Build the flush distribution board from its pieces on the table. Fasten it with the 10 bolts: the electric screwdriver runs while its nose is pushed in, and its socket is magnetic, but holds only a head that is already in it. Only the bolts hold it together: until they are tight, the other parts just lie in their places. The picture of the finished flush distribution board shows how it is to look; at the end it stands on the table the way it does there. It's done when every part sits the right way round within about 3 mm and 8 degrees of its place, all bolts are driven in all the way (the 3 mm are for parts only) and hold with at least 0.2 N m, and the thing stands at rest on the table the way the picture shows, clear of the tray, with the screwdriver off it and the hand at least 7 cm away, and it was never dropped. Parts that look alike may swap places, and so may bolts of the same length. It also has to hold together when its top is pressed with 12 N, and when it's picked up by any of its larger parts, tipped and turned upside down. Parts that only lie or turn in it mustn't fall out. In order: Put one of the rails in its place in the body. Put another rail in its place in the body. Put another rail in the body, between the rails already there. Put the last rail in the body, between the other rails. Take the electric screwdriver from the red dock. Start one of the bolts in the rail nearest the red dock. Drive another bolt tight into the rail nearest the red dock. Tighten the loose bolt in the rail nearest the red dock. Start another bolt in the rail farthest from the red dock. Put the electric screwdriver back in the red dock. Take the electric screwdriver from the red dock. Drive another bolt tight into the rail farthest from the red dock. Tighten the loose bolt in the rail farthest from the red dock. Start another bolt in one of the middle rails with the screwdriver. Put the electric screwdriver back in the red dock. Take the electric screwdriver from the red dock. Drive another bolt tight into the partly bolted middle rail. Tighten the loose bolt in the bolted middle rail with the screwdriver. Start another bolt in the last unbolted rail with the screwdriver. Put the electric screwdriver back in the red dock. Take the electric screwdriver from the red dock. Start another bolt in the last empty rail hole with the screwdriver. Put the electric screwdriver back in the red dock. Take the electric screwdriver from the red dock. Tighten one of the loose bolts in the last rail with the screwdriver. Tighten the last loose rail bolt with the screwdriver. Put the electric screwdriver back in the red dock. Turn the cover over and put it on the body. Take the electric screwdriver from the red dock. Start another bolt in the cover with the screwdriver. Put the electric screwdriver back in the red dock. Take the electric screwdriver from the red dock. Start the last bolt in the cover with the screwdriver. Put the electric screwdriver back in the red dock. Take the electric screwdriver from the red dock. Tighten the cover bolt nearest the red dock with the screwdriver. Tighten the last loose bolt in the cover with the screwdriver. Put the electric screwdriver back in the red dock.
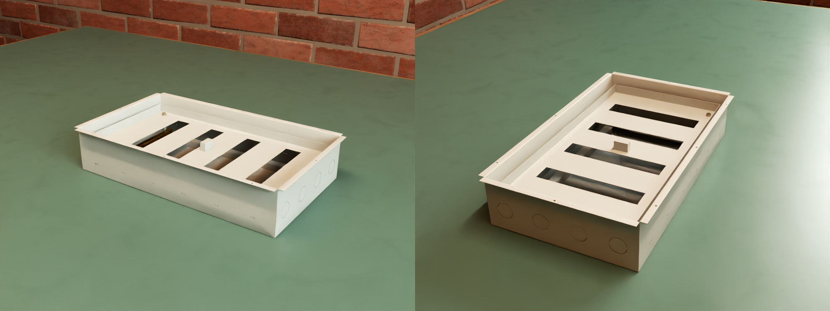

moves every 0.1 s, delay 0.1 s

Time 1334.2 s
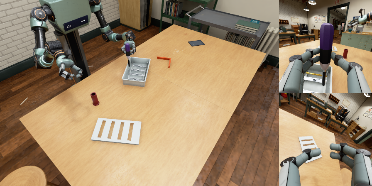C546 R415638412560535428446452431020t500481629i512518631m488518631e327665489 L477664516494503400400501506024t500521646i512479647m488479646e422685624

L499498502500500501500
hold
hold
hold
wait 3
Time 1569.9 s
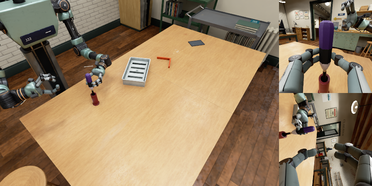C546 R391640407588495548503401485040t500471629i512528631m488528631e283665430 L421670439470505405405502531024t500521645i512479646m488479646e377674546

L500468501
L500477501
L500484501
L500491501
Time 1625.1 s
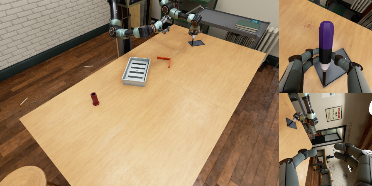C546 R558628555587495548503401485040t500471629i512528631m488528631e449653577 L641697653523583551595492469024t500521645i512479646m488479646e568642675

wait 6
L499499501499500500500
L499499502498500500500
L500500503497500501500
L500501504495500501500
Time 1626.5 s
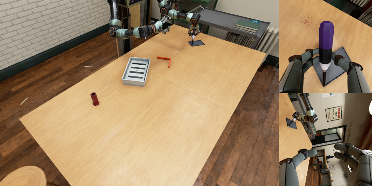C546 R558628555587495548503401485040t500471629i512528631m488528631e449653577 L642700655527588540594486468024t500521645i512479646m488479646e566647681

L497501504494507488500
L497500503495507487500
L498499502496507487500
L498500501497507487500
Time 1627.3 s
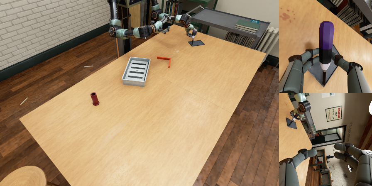C546 R558628555587495548503401485040t500471629i512528631m488528631e449653577 L641701656565574518572449453024t500521645i512479646m488479646e545662696

L498499502497507487500
L498499502497507487500
L498500502497507487500
L498500501497507487500
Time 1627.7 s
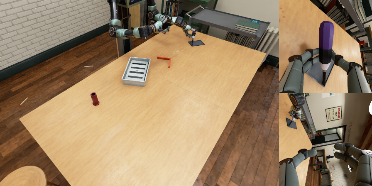C546 R558628555587495548503401485040t500471629i512528631m488528631e449653577 L641701656579560508555434449024t500521645i512479646m488479646e535665703

L498500502497507486500
L498499502497507486500
L498500502497507487500
L498501502497507487500
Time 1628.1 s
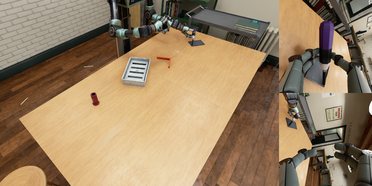C546 R558628555587495548503401485040t500471629i512528631m488528631e449653577 L641701656590543496535422448024t500520645i512479646m488479646e528667709

L499501502497507487500
L499500502496507487500
L499500502497507487500
L498500502498507489500
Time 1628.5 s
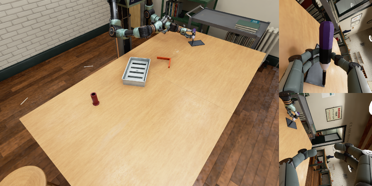C546 R558628555587495548503401485040t500471629i512528631m488528631e449653577 L640701656596524485513415449024t500520645i512479646m488479646e525667715

L498499501498505492500
L499499501
hold
hold
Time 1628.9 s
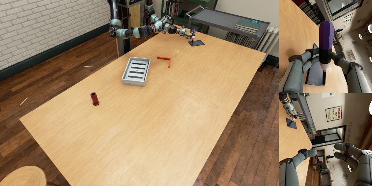C546 R558628555587495548503401485040t500471629i512528631m488528631e449653577 L640702657597515479503413450024t500520645i512479646m488479646e525667717

hold
hold
hold
hold
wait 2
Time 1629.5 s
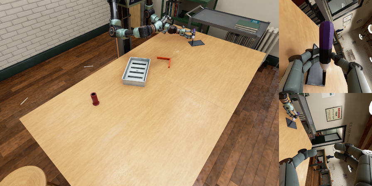C546 R558628555587495548503401485040t500471629i512528631m488528631e449653577 L640702657597515479503413450024t500520645i512479646m488479646e525667717

hold
hold
hold
hold
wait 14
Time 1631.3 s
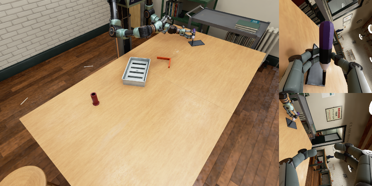C546 R558628555587495548503401485040t500471629i512528631m488528631e449653577 L640702657597515479503413450024t500520645i512479646m488479646e525667717

hold
hold
hold
hold
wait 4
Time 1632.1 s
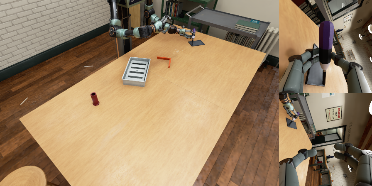C546 R558628555587495548503401485040t500471629i512528631m488528631e449653577 L640702657597515479503413450024t500520645i512479646m488479646e525667717

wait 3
L500497500500499501500
L500497500501498503500
L500497500502496507500
L500497500502494511500
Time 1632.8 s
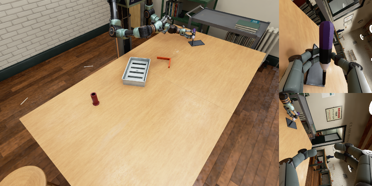C546 R558628555587495548503401485040t500471629i512528631m488528631e449653577 L640701656597517481505414450024t500520645i512479646m488479646e525667717

L500496499502493513500
L499496499503493513500
L499497499503493513500
L500497499503493513500
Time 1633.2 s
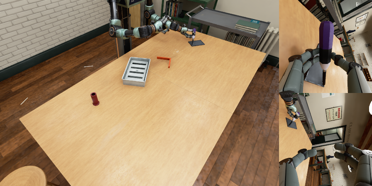C546 R558628555587495548503401485040t500471629i512528631m488528631e449653577 L640701656593535491526418448024t500520645i512479646m488479646e526667713

L500497499503493513500
L500497500503493513500
L501496500503492513500
L501497500503492513500
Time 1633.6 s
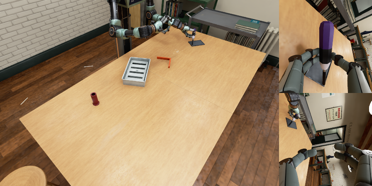C546 R558628555587495548503401485040t500471629i512528631m488528631e449653577 L641701656585553502547428448024t500520645i512479646m488479646e531666706

L500497499503493513500
L501497499503493513500
L501497500503493513500
L501497500503493513500
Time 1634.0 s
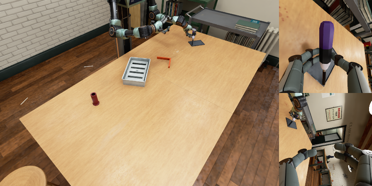C546 R558628555587495548503401485040t500471629i512528631m488528631e449653577 L641701656571569514566442452024t500520645i512479646m488479646e539664699

L501497500503493513500
L501496500503493513500
L501497500503493513500
L501497499503492513500
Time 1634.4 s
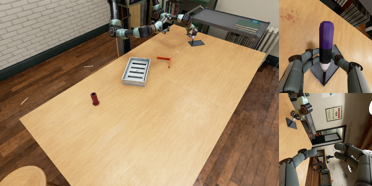C546 R558628555587495548503401485040t500471629i512528631m488528631e449653577 L641701656554581524580459457024t500521645i512479646m488479646e550660693

L501497500503492513500
L501497500503493512500
L501498500503493513500
L502497500502493513500
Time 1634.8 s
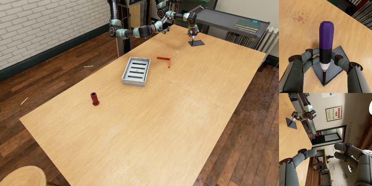C546 R558628555587495548503401485040t500471629i512528631m488528631e449653577 L642701655534588534591478465024t500521645i512479646m488479646e561653686

L502497500502494511500
L500498500502495509500
hold
hold
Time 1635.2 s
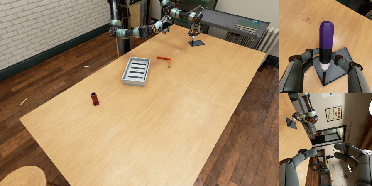C546 R558628555587495548503401485040t500471629i512528631m488528631e449653577 L642701655515591540596496474024t500521645i512479646m488479646e571643681

L499498501500500500500
hold
hold
hold
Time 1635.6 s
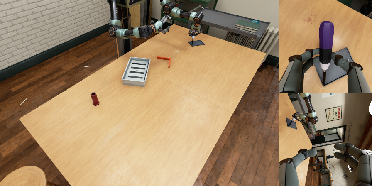C546 R558628555587495548503401485040t500471629i512528631m488528631e449653577 L642701655513591540597497474024t500521645i512479646m488479646e572642680

hold
hold
hold
hold
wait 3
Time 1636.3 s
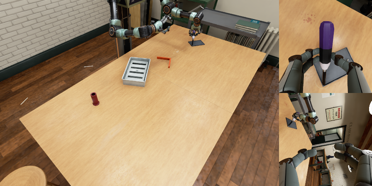C546 R558628555587495548503401485040t500471629i512528631m488528631e449653577 L642701655513591540597497474024t500521645i512479646m488479646e572642680

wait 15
Li500517494
hold
hold
hold
hold
hold
hold
hold
hold
hold
L499497501
L500496503
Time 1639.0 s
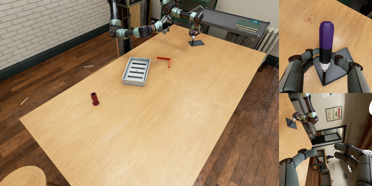C546 R558628555587495548503401485040t500471629i512528631m488528631e449653577 L642701655513591540597497474024t500521645i512479646m488479646e572642680

L501495505
L502495508
L504494511
L505492514
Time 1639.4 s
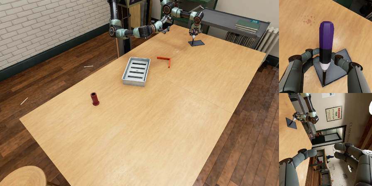C546 R558628555587495548503401485040t500471629i512528631m488528631e449653577 L643700657513591540597497474024t500521645i512479646m488479646e572643682

L504493513
L503494510
L501496505
hold
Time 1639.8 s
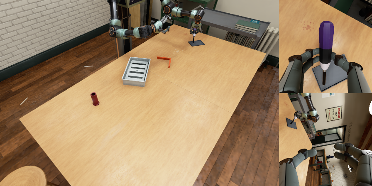C546 R558628555587495548503401485040t500471629i512528631m488528631e449653577 L645698662513591540597497474024t500521645i512479646m488479646e573644685

hold
hold
hold
hold
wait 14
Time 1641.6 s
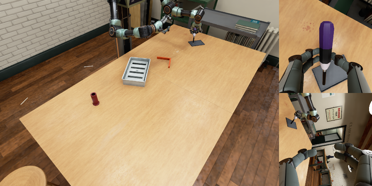C546 R558628555587495548503401485040t500471629i512528631m488528631e449653577 L646698662513591540597497474024t500521645i512479646m488479646e573644685

hold
hold
hold
hold
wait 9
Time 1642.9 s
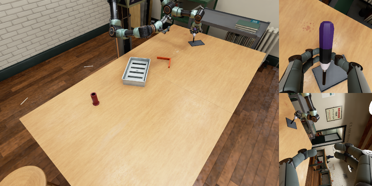C546 R558628555587495548503401485040t500471629i512528631m488528631e449653577 L646698662513591540597497474024t500521645i512479646m488479646e573644685

hold
hold
hold
hold
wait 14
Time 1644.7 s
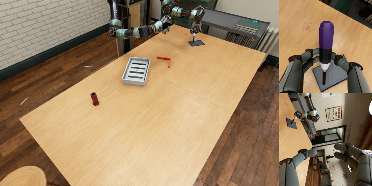C546 R558628555587495548503401485040t500471629i512528631m488528631e449653577 L646698662513591540597497474024t500521645i512479646m488479646e573644685

hold
hold
hold
hold
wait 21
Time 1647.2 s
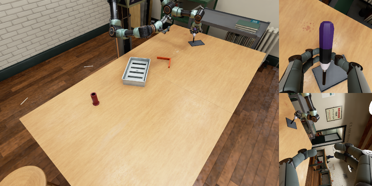C546 R558628555587495548503401485040t500471629i512528631m488528631e449653577 L646698662513591540597497474024t500521645i512479646m488479646e573644685

hold
hold
hold
hold
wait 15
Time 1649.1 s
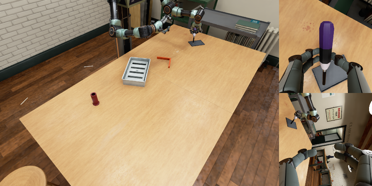C546 R558628555587495548503401485040t500471629i512528631m488528631e449653577 L646698662513591540597497474024t500521645i512479646m488479646e573644685

hold
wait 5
L499495501
L499492500501500499500
L499488500
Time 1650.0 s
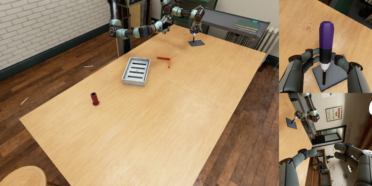C546 R558628555587495548503401485040t500471629i512528631m488528631e449653577 L646697662514591540597497474024t500521645i512479646m488479646e573644686

L498482500
L498480501500499499500
L499481501
L500486501500500501500
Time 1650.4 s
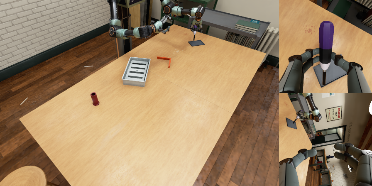C546 R558628555587495548503401485040t500471629i512528631m488528631e449653577 L645690662514590541597496475024t500521645i512479646m488479646e573644685

L500491501
L499496501500501501500
hold
L499498501
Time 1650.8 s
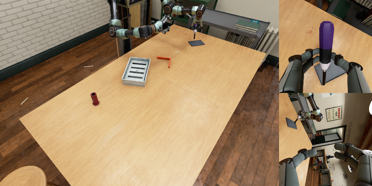C546 R558628555587495548503401485040t500471629i512528631m488528631e449653577 L646688662513590540596497474024t500521645i512479646m488479646e574643685

hold
hold
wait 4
B500496500
B500489500
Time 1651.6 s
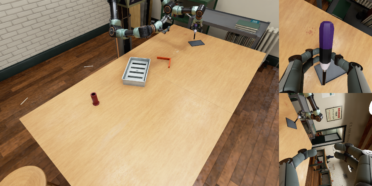C546 R558628555587495548503401485040t500471629i512528631m488528631e449653577 L646688662513590540596497474024t500521645i512479646m488479646e574643685

B500481500
B499474500
B499466500
B499460499
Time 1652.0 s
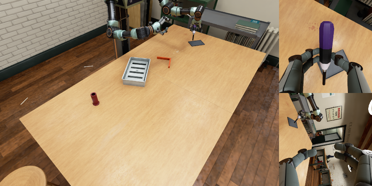C546 R552628548587495548503401485040t500471629i512528631m488528631e444653572 L640688656513591540596498474024t500521645i512479646m488479646e569643680

B499455499
B499450500
B499445500
B499441500
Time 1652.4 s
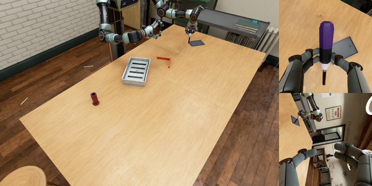C546 R538628533588495548503401485040t500471629i512528631m488528631e431653557 L626688640513591540596498474024t500521645i512479646m488479646e556643665

B499436499
B499433499
B498432500
B498429500
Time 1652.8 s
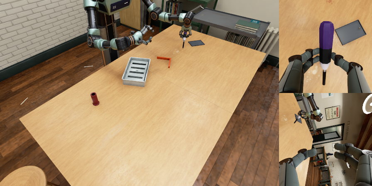C546 R519628511588495548503401485040t500471629i512528631m488528631e412653537 L607688618514590540596497473024t500521645i512479646m488479646e538643644

B499428499
B499428499
B498429500
B498431500
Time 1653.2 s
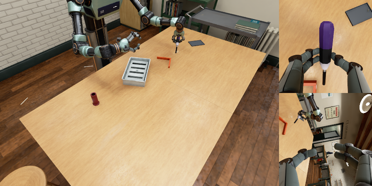C546 R498628487588495548503401485040t500471629i512528631m488528631e391653514 L586688594514590540596497473024t500521645i512479646m488479646e517643621

B499435499
B499437499
B499442500
B499444500
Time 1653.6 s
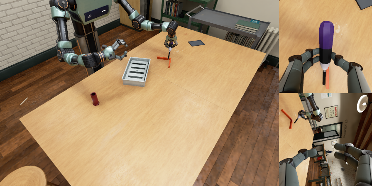C546 R478628466588495548502401485040t500471629i512528631m488528631e372653492 L566687573514590541596497473024t500521645i512479646m488479646e497643599

B499450500
B499456500
B499463499
L501499503499500500500 B499469499
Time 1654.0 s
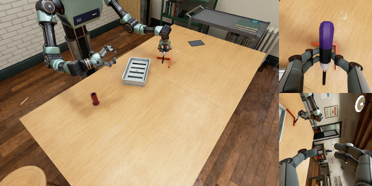C546 R464628450588495548502401485040t500471629i512528631m488528631e357653475 L552687557514590541596497473024t500521645i512479646m488479646e483643582

B500477500
B500483500
B500490500
hold
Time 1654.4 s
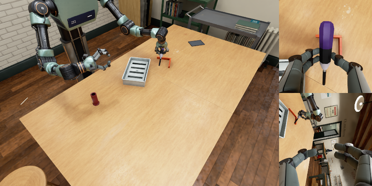C546 R457628443588495548502401485040t500471629i512528631m488528631e349653467 L546687550514591540596497473024t500521645i512479646m488479646e475643574

hold
hold
hold
hold
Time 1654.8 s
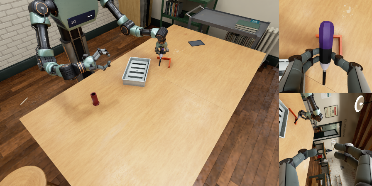C546 R458628443588495548503401485040t500471629i512528631m488528631e349653466 L546688550514591540596497473024t500521645i512479646m488479646e474643573

hold
hold
hold
hold
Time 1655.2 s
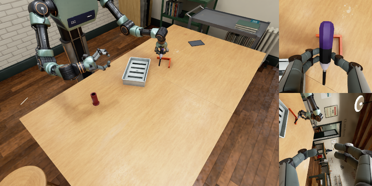C546 R457628443588495548503401485040t500471629i512528631m488528631e349653466 L546687550514591540596497473024t500521645i512479646m488479646e474643573

hold
hold
hold
hold
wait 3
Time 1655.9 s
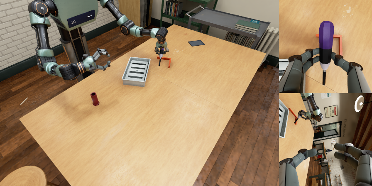C546 R457628443588495548503401485040t500471629i512528631m488528631e349653466 L546687550514591540596497473024t500521645i512479646m488479646e474643573

hold
hold
hold
hold
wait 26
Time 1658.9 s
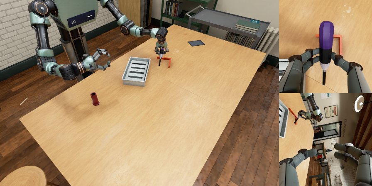C546 R457628443588495548503401485040t500471629i512528631m488528631e349653466 L546687550514591540596497473024t500521645i512479646m488479646e474643573

hold
hold
hold
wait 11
L499499501499498500500
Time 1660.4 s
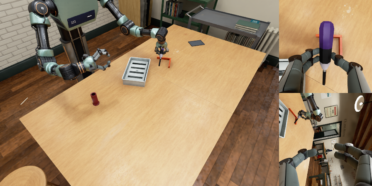C546 R457628443588495548503401485040t500471629i512528631m488528631e349653466 L546687550514591540596497473024t500521645i512479646m488479646e474643573

L499500501498496500500
L499501502496492500500
L498503503493487501500
L498505503491483501500
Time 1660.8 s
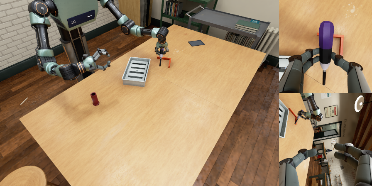C546 R457628443588495548503401485040t500471629i512528631m488528631e349653466 L546689550510592537598496482024t500521645i512479646m488479646e475642574

L498504504490479502500
L497503503490478503500
L497501503490477503500
L497499503491477503500
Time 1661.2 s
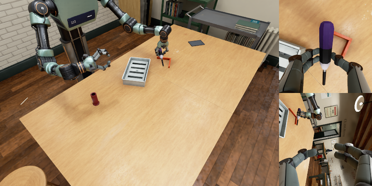C546 R457628443588495548503401485040t500471629i512528631m488528631e349653466 L545691551497597524599500514024t500521645i512479646m488479646e479641579

L496497504492477504500
L496495504492477505500
L496493503492478506500
L495492503492477507500
